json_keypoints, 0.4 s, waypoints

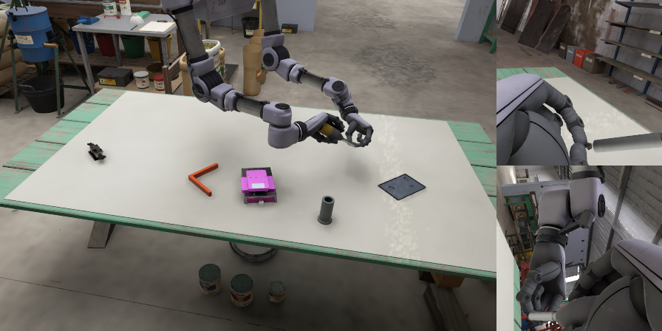R 538 0 214, 67 55 -49, -25 80 55, 24, tips 14 25 124, 22 64 125, 5 64 125, -12 59 122, -31 59 109. L 589 79 146, 24 -73 -64, -97 -18 -16, 0, tips 16 -40 108, 21 -50 109, 5 -45 65, -12 -42 57, -28 -39 52. Base. Camera 986 -999 827, -52 63 -58, 76 65 1
{"right": {"points": [457.1, -66.8, 272.5, 543.5, -17.9, 201.6, 532.4, 17.1, 225.8], "thumb": [14.4, 25.2, 124.3], "index": [22.0, 64.3, 125.0], "middle": [5.0, 64.0, 125.4], "ring": [-11.8, 58.8, 121.7], "little": [-30.6, 59.2, 109.4]}, "left": {"points": [560.4, 166.6, 222.2, 579.5, 77.0, 144.0, 598.9, 80.5, 147.3], "thumb": [15.7, -39.9, 108.0], "index": [21.2, -50.5, 109.4], "middle": [5.0, -44.8, 64.7], "ring": [-11.7, -42.2, 57.1], "little": [-27.6, -39.4, 52.1]}, "base": [0.0, 0.0, 0.000]}

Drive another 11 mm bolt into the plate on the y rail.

{"right": {"points": [457.4, -66.8, 273.4, 542.0, -12.3, 206.4, 534.6, 11.2, 222.5], "thumb": [17.9, 63.2, 108.4], "index": [21.0, 45.2, 118.0], "middle": [4.0, 48.9, 119.2], "ring": [-11.9, 58.7, 121.8], "little": [-31.0, 59.1, 109.4]}, "left": {"points": [560.4, 164.2, 224.1, 579.1, 74.7, 145.9, 598.6, 78.1, 149.1], "thumb": [17.1, -42.9, 106.8], "index": [21.2, -46.8, 107.2], "ring": [-11.5, -41.8, 57.4], "little": [-27.1, -38.7, 52.8]}, "base": [0.0, -0.1, 0.000]}
